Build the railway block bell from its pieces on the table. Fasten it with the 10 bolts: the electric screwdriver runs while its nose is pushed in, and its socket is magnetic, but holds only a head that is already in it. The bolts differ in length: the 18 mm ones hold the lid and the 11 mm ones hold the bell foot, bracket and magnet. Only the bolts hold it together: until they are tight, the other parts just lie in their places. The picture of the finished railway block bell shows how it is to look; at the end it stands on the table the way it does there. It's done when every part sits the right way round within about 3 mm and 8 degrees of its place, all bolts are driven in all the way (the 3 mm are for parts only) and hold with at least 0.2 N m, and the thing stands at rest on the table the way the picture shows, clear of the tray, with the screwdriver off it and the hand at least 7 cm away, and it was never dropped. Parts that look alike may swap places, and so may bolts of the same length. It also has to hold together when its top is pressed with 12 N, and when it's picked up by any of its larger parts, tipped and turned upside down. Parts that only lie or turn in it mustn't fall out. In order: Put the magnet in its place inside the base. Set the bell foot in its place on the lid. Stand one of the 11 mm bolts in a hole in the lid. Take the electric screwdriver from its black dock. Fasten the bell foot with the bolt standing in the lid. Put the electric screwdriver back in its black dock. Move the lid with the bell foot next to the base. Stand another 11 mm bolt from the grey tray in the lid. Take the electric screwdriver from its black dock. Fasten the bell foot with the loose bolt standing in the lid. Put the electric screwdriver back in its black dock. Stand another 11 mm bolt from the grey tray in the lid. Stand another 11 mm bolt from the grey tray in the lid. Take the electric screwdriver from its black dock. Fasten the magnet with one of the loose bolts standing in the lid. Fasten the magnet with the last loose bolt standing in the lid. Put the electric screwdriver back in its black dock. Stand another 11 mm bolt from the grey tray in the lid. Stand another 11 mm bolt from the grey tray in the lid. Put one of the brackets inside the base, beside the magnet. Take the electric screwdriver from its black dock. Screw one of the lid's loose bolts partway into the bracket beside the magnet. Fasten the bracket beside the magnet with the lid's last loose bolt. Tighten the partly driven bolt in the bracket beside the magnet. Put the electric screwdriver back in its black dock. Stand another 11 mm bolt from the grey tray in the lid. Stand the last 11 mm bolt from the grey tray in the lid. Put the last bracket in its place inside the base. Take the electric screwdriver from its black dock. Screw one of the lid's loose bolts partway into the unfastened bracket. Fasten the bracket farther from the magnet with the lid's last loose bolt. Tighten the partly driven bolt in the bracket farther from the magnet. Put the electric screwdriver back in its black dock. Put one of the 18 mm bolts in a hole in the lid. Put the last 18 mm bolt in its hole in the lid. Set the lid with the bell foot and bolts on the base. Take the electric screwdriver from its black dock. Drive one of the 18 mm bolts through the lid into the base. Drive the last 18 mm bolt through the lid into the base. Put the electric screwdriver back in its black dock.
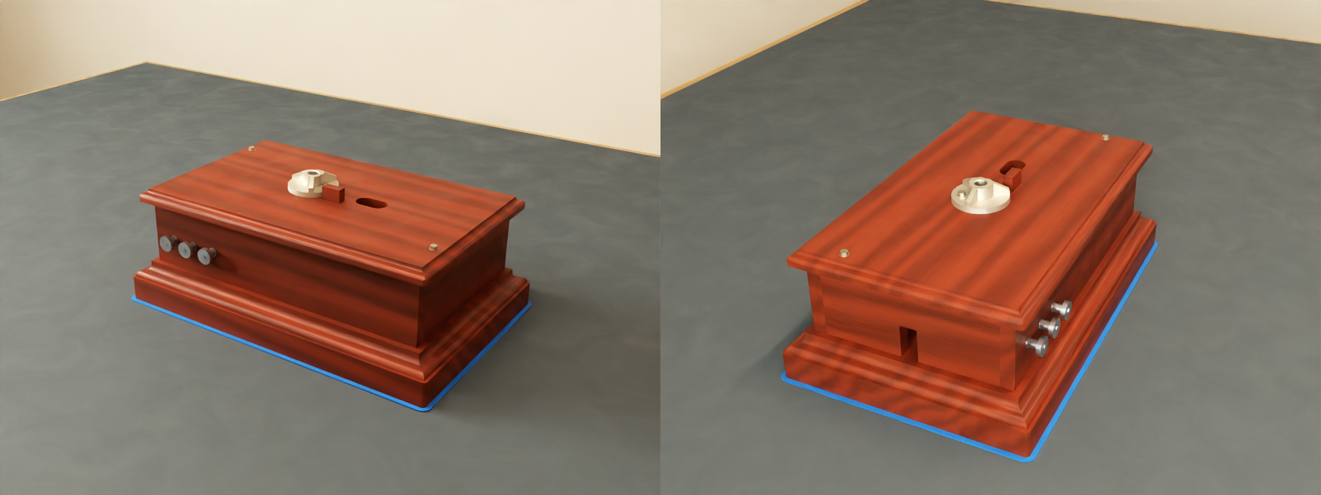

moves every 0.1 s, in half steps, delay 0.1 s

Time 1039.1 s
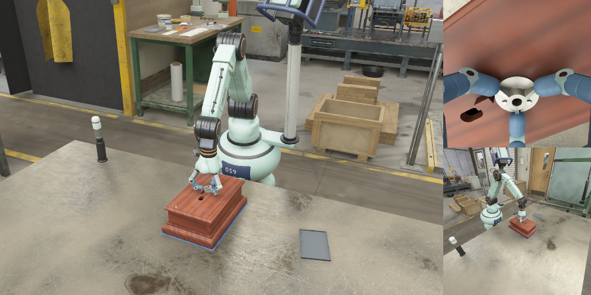C527 R492698557501600502600499508039t500472631i523513631m476514631e510581622

hold
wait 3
Rt500508496i489493493m512493493
Rt500502499i496498498m504498498
Rt500499500i501501500m499500500
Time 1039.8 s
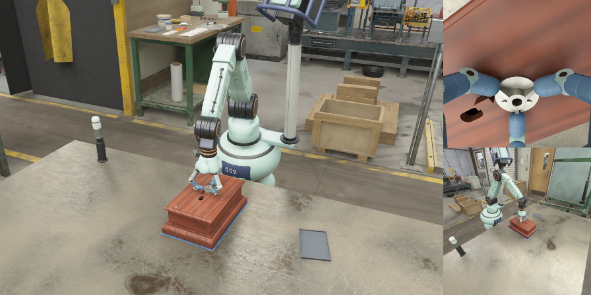C527 R492698557501600502600498508039t500472631i523513631m476514631e510581622

Rt500496500i503502500m497502501
Rt500495501i504502501m497502502
Rm498501502
hold
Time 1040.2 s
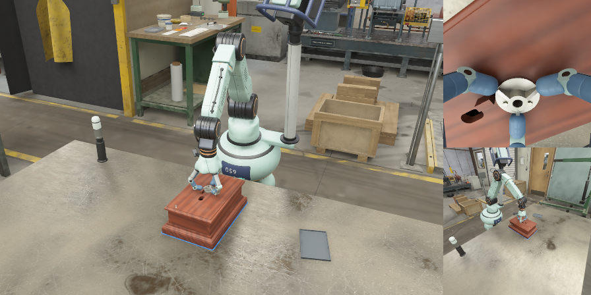C527 R492698557501600502600498507046t500469632i526515631m473516632e510581622

hold
Ri500500501m498500502
hold
hold
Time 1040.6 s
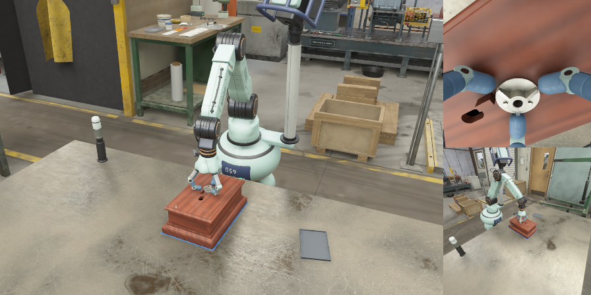C527 R492698558501600502600498507048t500468632i527516633m473516633e510581622

Rm498501502
R500498500
R499490498m497501502
R499480498
R499468498t500500501m500500499
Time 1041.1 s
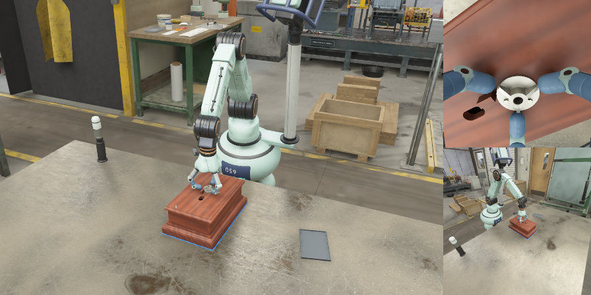C527 R492695557501600502600498507049t500468632i527516633m471517635e511581623

R499464498i501500501
R500466500i501501501
R501474502t500500501
hold
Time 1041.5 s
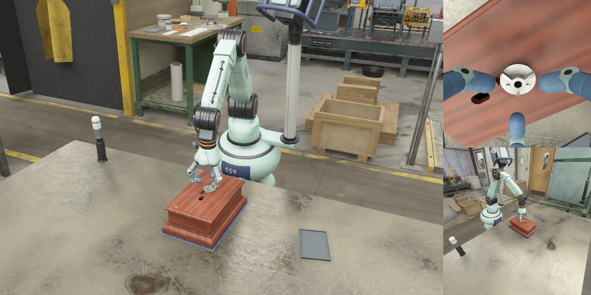C527 R492688557501600502600499507049t500467633i528516634m472517634e512578627

hold
hold
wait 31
Rt500497503i503501503m498501503
Rt500487509i513507510m488507510
